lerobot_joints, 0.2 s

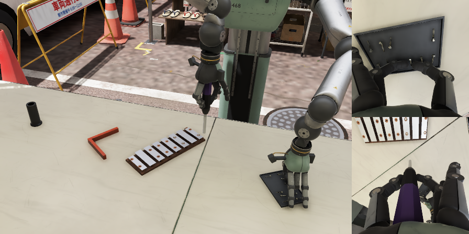R joints 108 15 -112 86 -73 17 12, 575 -74 244, 1 0 -100, -85 53 -1, 22, tips 0 -22 144, 23 87 142, 0 18 145, -23 78 145. L joints 65 25 -79 50 -72 -14 128, 630 229 5, 2 -6 -100, -96 -30 0, 6, tips 0 12 129, 23 -102 129, 0 -11 131, -23 -101 131. Torso joints 772. Base. Camera 1503 81 808, -80 -23 -56, -28 96 1
{"right_j1.pos": 107.7, "right_j2.pos": 15.4, "right_j3.pos": -112.5, "right_j4.pos": 86.1, "right_j5.pos": -73.4, "right_j6.pos": 17.2, "right_j7.pos": 12.1, "right_grip.pos": 17, "right_thumb_x.pos": 0.0, "right_thumb_y.pos": -21.7, "right_thumb_z.pos": 144.3, "right_index_x.pos": 23.0, "right_index_y.pos": 86.7, "right_index_z.pos": 141.6, "right_middle_x.pos": 0.0, "right_middle_y.pos": 17.8, "right_middle_z.pos": 144.8, "right_ring_x.pos": -23.0, "right_ring_y.pos": 77.7, "right_ring_z.pos": 145.2, "left_j1.pos": 65.1, "left_j2.pos": 24.9, "left_j3.pos": -79.3, "left_j4.pos": 50.3, "left_j5.pos": -72.4, "left_j6.pos": -14.2, "left_j7.pos": 127.6, "left_grip.pos": 5, "left_thumb_x.pos": 0.0, "left_thumb_y.pos": 12.4, "left_thumb_z.pos": 128.7, "left_index_x.pos": 23.0, "left_index_y.pos": -102.4, "left_index_z.pos": 129.3, "left_middle_x.pos": 0.0, "left_middle_y.pos": -11.2, "left_middle_z.pos": 130.6, "left_ring_x.pos": -23.0, "left_ring_y.pos": -100.9, "left_ring_z.pos": 130.8, "t1.pos": 771.7, "forward.pos": 0.0, "left.pos": 0.0, "turn_left.pos": 0.0}

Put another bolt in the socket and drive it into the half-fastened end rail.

{"right_j1.pos": 107.8, "right_j2.pos": 15.3, "right_j3.pos": -112.4, "right_j4.pos": 86.1, "right_j5.pos": -73.5, "right_j6.pos": 17.2, "right_j7.pos": 12.1, "right_grip.pos": 5, "right_thumb_x.pos": 0.0, "right_thumb_y.pos": 1.4, "right_thumb_z.pos": 134.8, "right_index_x.pos": 23.0, "right_index_y.pos": 88.7, "right_index_z.pos": 139.9, "right_middle_x.pos": 0.0, "right_middle_y.pos": -17.2, "right_middle_z.pos": 124.8, "right_ring_x.pos": -23.0, "right_ring_y.pos": 77.6, "right_ring_z.pos": 145.3, "left_j1.pos": 64.8, "left_j2.pos": 24.8, "left_j3.pos": -79.4, "left_j4.pos": 50.0, "left_j5.pos": -72.0, "left_j6.pos": -14.2, "left_j7.pos": 127.3, "left_grip.pos": 5, "left_thumb_x.pos": 0.0, "left_thumb_y.pos": 12.7, "left_thumb_z.pos": 128.8, "left_index_x.pos": 23.0, "left_index_y.pos": -102.4, "left_index_z.pos": 129.2, "left_middle_x.pos": 0.0, "left_middle_y.pos": -11.2, "left_middle_z.pos": 130.6, "left_ring_x.pos": -23.0, "left_ring_y.pos": -103.1, "left_ring_z.pos": 129.4, "t1.pos": 771.8, "forward.pos": -0.1, "left.pos": -0.1, "turn_left.pos": 0.0}
